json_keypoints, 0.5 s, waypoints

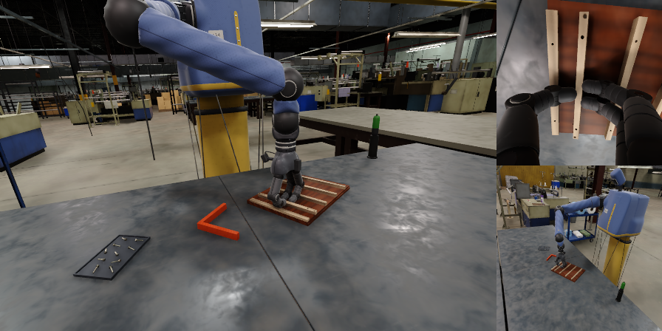R 731 7 17, -1 -1 -100, -51 86 0, 6, tips 0 -15 158, 15 13 160, -15 13 160. Base. Camera 1343 -292 374, -91 27 -31, 30 95 -6
{"arm": {"points": [732.1, 8.2, 136.9, 738.0, -4.0, 16.9, 724.5, 18.6, 16.8], "thumb": [0.0, -15.5, 158.1], "index": [15.2, 13.3, 159.9], "middle": [-15.2, 13.4, 159.8]}, "base": [0.0, 0.0, 0.000]}

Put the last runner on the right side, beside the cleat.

{"arm": {"points": [731.9, 8.6, 146.9, 736.4, -1.4, 27.0, 725.6, 16.8, 26.9], "thumb": [0.0, -12.8, 156.5], "index": [15.2, 11.2, 159.2], "middle": [-15.2, 11.4, 159.1]}}
